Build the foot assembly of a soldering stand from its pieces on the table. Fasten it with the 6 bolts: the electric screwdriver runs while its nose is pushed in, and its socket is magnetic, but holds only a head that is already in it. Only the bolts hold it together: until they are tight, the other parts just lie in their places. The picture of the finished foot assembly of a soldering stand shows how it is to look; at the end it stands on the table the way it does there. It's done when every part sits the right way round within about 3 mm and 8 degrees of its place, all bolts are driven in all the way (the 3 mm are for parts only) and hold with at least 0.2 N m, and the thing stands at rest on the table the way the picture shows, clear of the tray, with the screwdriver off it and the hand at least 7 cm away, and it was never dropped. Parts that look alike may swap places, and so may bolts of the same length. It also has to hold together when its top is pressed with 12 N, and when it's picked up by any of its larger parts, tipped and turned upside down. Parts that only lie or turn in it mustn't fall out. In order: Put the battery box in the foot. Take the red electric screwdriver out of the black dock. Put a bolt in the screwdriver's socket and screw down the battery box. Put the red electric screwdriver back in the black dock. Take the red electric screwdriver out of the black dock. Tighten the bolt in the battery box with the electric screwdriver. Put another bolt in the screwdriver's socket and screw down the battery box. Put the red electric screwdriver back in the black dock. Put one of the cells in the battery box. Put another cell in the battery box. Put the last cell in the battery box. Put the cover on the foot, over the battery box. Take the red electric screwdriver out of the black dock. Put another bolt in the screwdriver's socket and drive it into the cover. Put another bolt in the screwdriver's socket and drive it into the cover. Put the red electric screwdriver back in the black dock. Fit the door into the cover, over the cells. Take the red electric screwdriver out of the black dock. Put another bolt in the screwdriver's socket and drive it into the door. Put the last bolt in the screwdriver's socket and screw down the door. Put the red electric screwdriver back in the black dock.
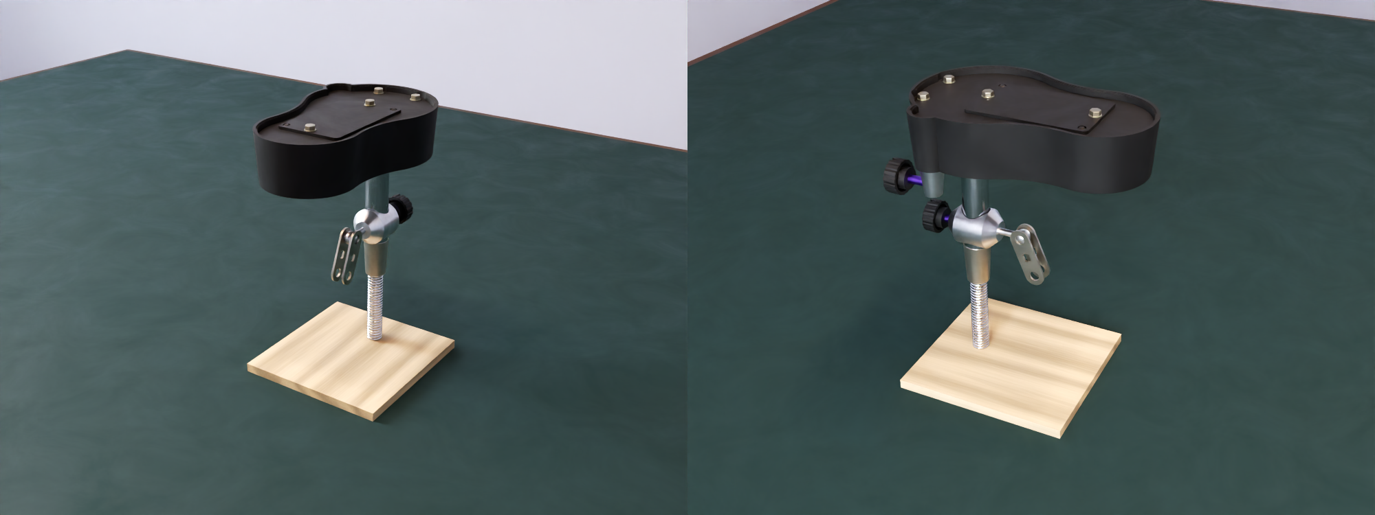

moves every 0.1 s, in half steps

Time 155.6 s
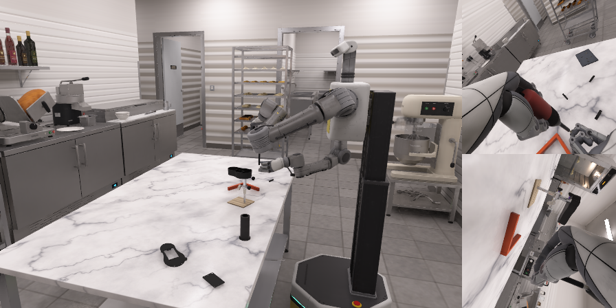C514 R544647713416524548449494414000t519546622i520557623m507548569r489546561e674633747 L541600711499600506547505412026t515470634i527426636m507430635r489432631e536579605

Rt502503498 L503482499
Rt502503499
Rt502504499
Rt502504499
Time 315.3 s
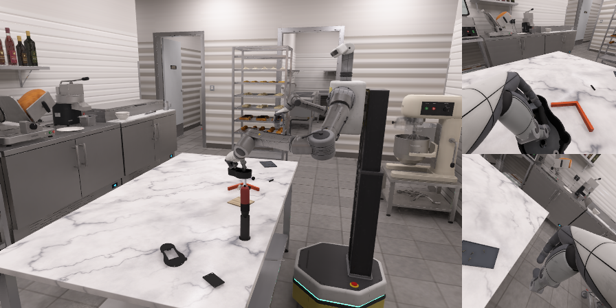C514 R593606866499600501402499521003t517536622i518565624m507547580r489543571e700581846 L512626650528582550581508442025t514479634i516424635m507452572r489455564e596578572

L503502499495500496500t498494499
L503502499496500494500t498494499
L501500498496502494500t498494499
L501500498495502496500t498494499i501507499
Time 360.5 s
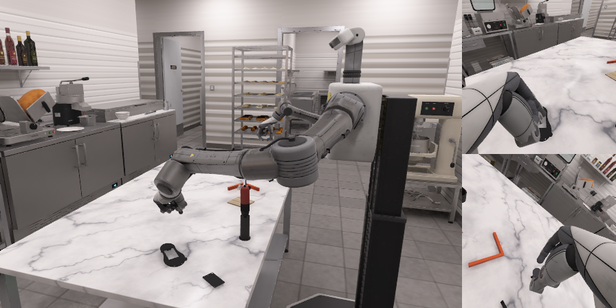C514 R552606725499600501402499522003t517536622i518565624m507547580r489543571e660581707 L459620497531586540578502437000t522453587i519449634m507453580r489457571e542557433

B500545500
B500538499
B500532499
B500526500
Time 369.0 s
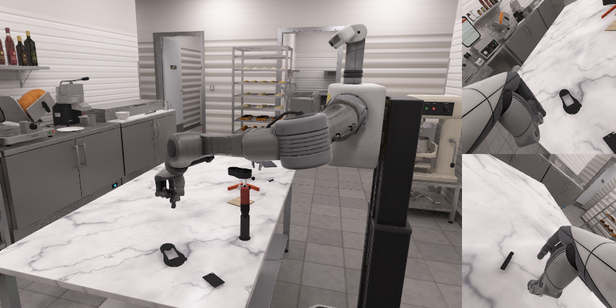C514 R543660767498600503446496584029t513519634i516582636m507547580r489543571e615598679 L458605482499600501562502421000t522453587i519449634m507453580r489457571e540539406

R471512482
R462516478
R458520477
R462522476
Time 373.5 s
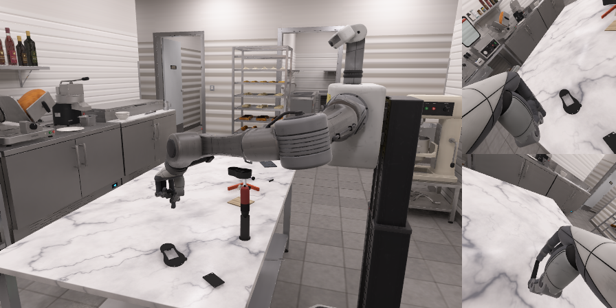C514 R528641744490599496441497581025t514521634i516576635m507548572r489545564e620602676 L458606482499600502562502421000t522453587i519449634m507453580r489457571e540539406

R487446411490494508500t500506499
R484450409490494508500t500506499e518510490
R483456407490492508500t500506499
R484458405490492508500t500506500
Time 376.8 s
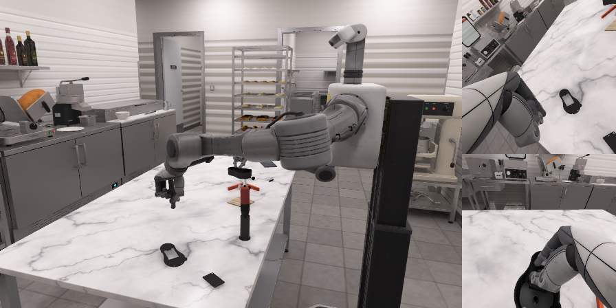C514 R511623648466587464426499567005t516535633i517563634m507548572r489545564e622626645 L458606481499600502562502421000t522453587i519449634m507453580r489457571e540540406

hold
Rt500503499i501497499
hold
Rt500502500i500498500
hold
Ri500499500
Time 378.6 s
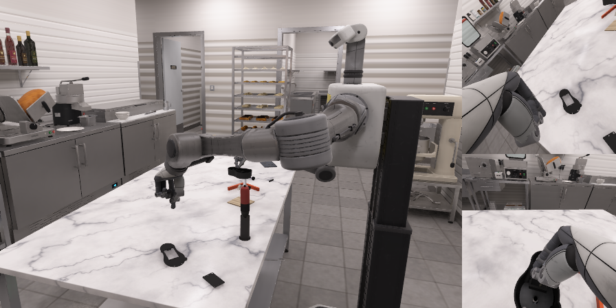C514 R511623648466587464426499567000t517541633i518555634m507548572r489545564e622626645 L458606481499600502562502421000t522453587i519449634m507453580r489457571e540540406

Rt500503499i500498499
Rt500503499i500497499
Rt500503499
Rt500503499
Rt500503499
Rt500503499
Rt500502499
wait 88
R502496501t501515495i502486494m500500501r500500501
R502492501t503528488i505474486
R503486503503500497500t502524490i504478488
R506484505507500494500t501512496i502490495m500499504r500499503
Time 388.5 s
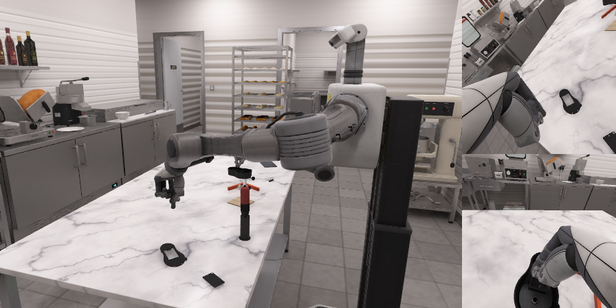C514 R511621648467588465426499567000t517543633i519553634m507548573r489545565e621625646 L458606481499600502562502421000t522453587i519449634m507453580r489457571e540540406

R509486509514498489500t499497500i499506500m499500506r500499505
R510490511522496481500t499493501i498512501m499500506r500499506
R511492514529496476500t499494501i499509501m500500504r500499504
R513496515529496474500
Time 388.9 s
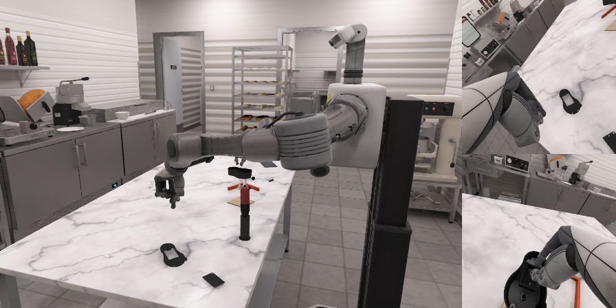C514 R514620651481596480424498565002t516538634i517564635m507547580r489544571e616622652 L458606481499600502562502421000t522453587i519449634m507453580r489457571e540540406

R513498515529494474500t499495501i499505501
R513498515529494474500
R511498514525496478500t499496500i499504500
R508498510517498486500t499494500i499506500
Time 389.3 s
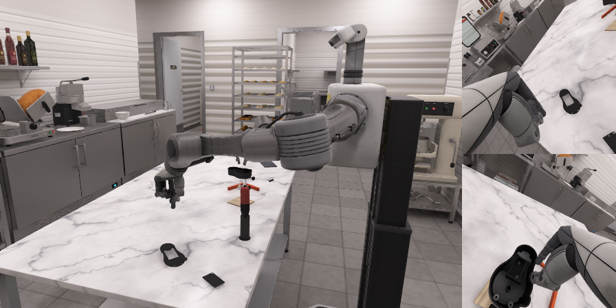C514 R516620655497600499422499562009t516533634i517568635m507547580r489543571e609617659 L458606481499600502562502421000t522453587i519449634m507453580r489457571e540539406

R506498505509500491500t499492500i500509500
Rt499490500i500511500
Rt498489500i500511500
hold
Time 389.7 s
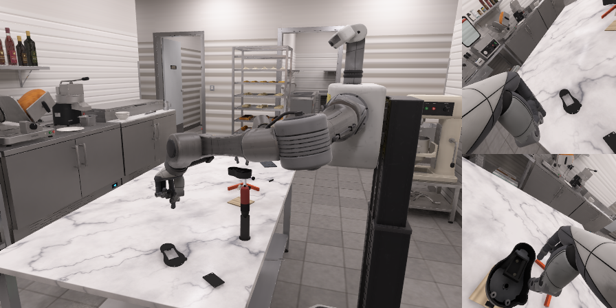C514 R517620655500600501422499562027t514521634i516581635m507547580r489543571e608616660 L458606481499600502562502421000t522453587i519449634m507453580r489457571e540539406

hold
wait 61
Ri500501500
Rt499495500i500507501
Rt498485501i500517501
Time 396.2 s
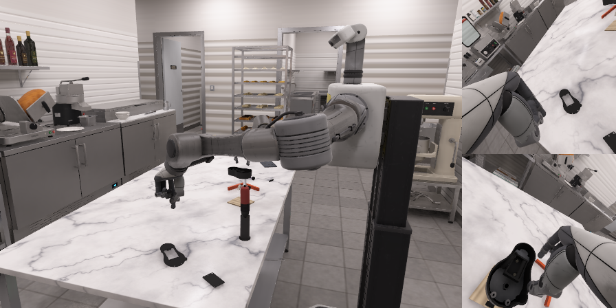C514 R517620655500600501422500562036t513515635i516588636m507547580r489543571e608616660 L458606481499600502562502421000t522453587i519449634m507453580r489457571e540539406

Rt496477500i500524500
Rt496478498i500520498
Ri500511498
hold
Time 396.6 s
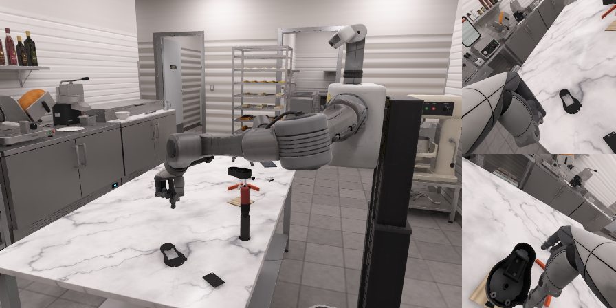C514 R517620655500600501422500562072t509491633i516612634m507547580r489543571e608616660 L458606481499600502562502421000t522453587i519449634m507453580r489457571e540539406

hold
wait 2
R502498501502496501500t500502501i500498501
R501500498504490502500
R497500497507478503500t501505501i500497501
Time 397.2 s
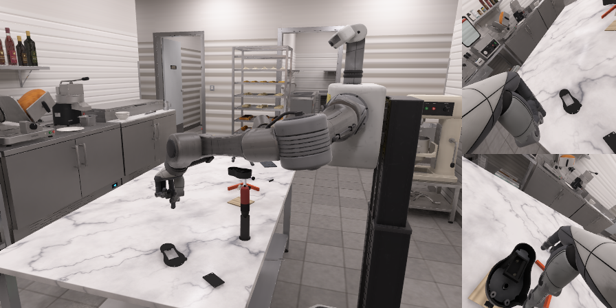C514 R517620655500600502420498560071t509491633i516610635m507547580r489543571e608615661 L458606481499600502562502421000t522453587i519449634m507453580r489457571e540539406

R492500494509468504500t500503500i500495500
R491498491513460506500t501506500i500494500
R491498491515456507500t501508500i500496500
R493500492515454507500i500495500
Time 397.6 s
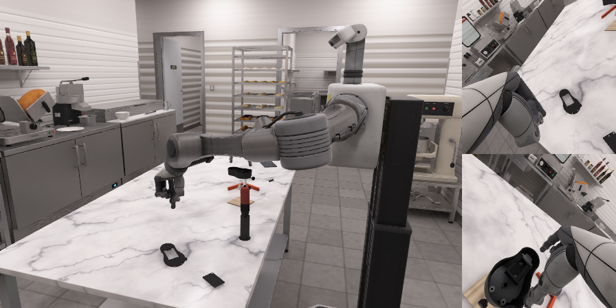C514 R514620654495599511407491535060t510499635i516604635m507547580r489543571e613612666 L458606481499600502562502421000t522453587i519449634m507453580r489457571e540539406

R491500491515452507500t501505499i500494500e527470538
R491500491515452507500t501506499i500492500
R491498491515454507500t502509496i500492497
R492498490513454506500t502510493i500490493
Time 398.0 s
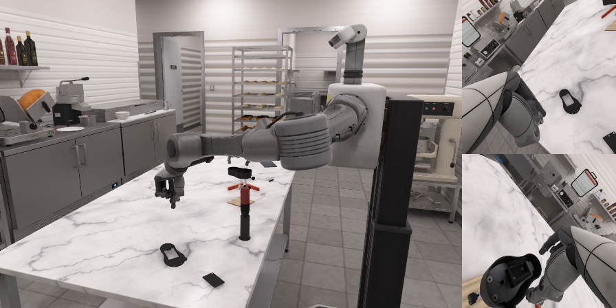C514 R511620652486597519401486501046t512508633i516594635m507547580r489543571e618606673 L458606481499600502562502421000t522453587i519449634m507453580r489457571e540540406

R492500490513452506500t503510490i500490490
R491500491515452507500t502509492i500491491
R493498492514452508500t502510495i501491495
R493498492513454506500i501491499
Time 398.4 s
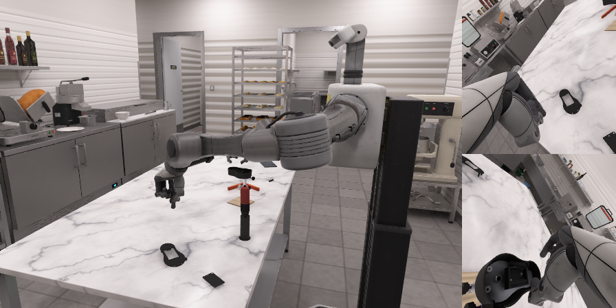C514 R508620650475594523407484466027t515521622i517580623m507547580r489543571e621598680 L458606481499600502562502421000t522453587i519449634m507453580r489457571e540540406

R490500493513454506500t501505500i501490500
R491500496513458506500i501490500
R494502495511464505500t501503500i501495500
R497500497507474503500t501505500i501495500
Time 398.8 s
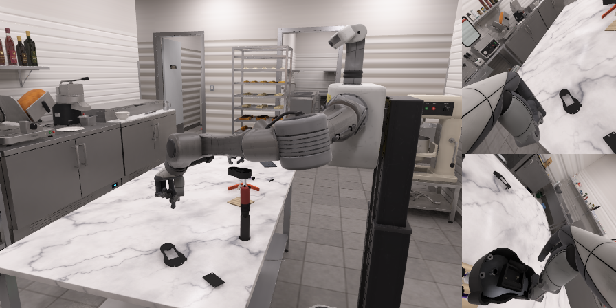C514 R505620649465591524422486439016t516526622i518569624m507547580r489543571e620589687 L458606481499600502562502421000t522453587i519449634m507453580r489457571e540540406

R500502500
R500502500499496502500t501504500i500498500
R501502498t501505500
R503502499t500502500
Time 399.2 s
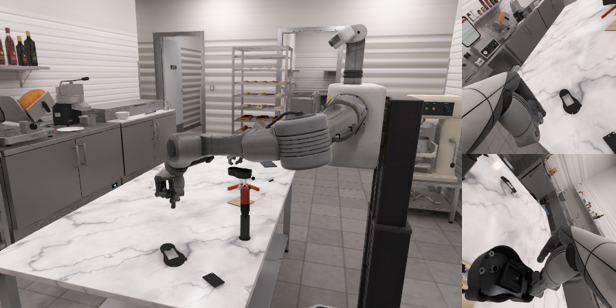C514 R505621649463590522426486434009t517532622i519567624m507547580r489543571e620587688 L458606481499600502562502421000t522453587i519449634m507453580r489457571e540540406

Rt500504499i501495498m500500499r500500499
Rt501509497i502490495m500500497r500500497
Rt501512496i502488494m500500496r500500497
Rt500499501i499505502m500500501r500500501
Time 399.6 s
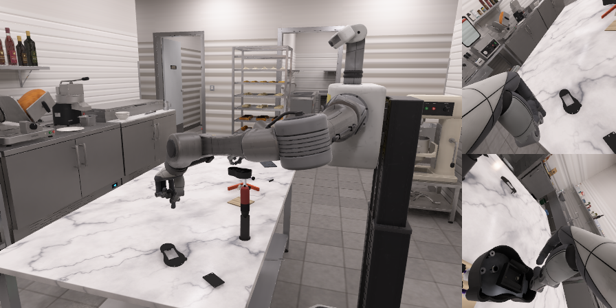C514 R505621649463590522426486434000t518541620i520557619m507547577r489543569e621587687 L458606481499600502562502421000t522453587i519449634m507453580r489457571e540540406

hold
hold
Rr500500501
hold
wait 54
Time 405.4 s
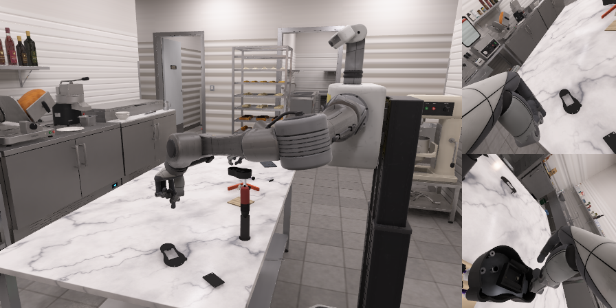C514 R505621649463590522426486434005t517536622i519566623m507547580r489543571e621587687 L458606481499600502562502421000t522453587i519449634m507453580r489457571e540540406

R502496501500502500500
R503492499497508501500
R503490499495520502500
R505490498490532502500
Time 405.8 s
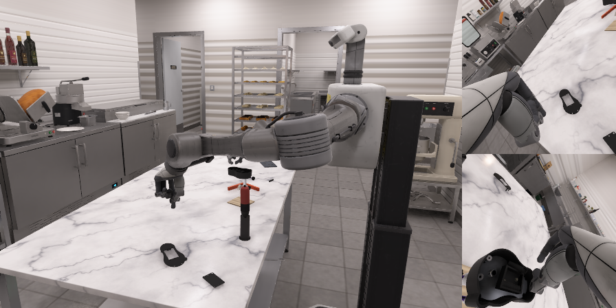C514 R505620649465591523420484442005t517536622i519566623m507547580r489543571e621590686 L458606481499600502562502421000t522453587i519449634m507453580r489457571e540540406

R505494498487542505500
R503496497486548507500
R504498495487550505500
R505498494487552505500
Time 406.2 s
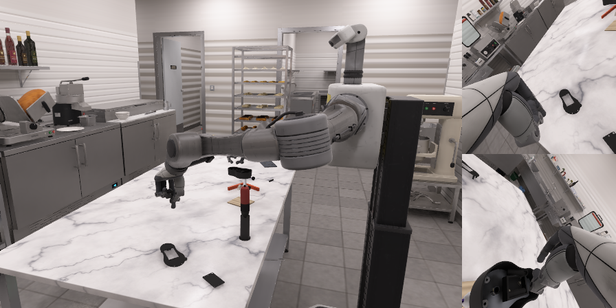C514 R506619648470592524406476474005t517536622i519566623m507547580r489543571e621604675 L458606481499600502562502421000t522453587i519449634m507453580r489457571e540540406

R502498495485552504500
R502498496484552506500
R503498497487552505500
R506498496487552505500
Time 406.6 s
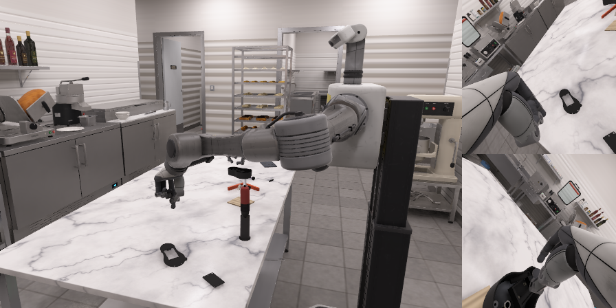C514 R507619647475594524405472513005t517536622i519566623m507547580r489543571e616617660 L458606481499600502562502421000t522453587i519449634m507453580r489457571e540540406

R504498495487552505500
R503498497487552505500
R503498497485552504500
R503498497485550504500
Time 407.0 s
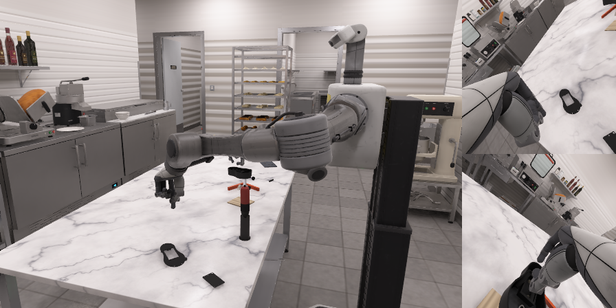C514 R508619645480596521418472550005t517536622i519566623m507547580r489543571e609625645 L458606481499600502562502421000t522453587i519449634m507453580r489457571e540540406

R503496497487548505500
R503498497489544504500
R503498497493532501500
R503498499496520500500
